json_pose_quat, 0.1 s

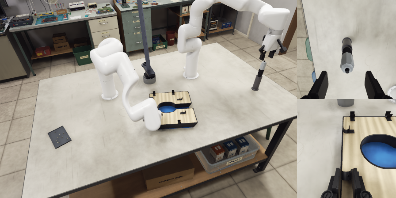R 437 -129 74, -79 24 -56, 29 96 0, 19. L 396 670 265, 0 0 -100, 1 -100 0, 62. Camera 1276 -384 923, -74 21 -64, 32 95 -6
{"right": {"position": [0.437, -0.129, 0.074], "rotation": [0.462, -0.131, -0.875, -0.067], "gripper": 0.019}, "left": {"position": [0.396, 0.670, 0.265], "rotation": [0.001, -1.000, -0.004, -0.001], "gripper": 0.062}}

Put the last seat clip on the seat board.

{"right": {"position": [0.435, -0.128, 0.073], "rotation": [0.462, -0.135, -0.874, -0.070], "gripper": 0.009}}
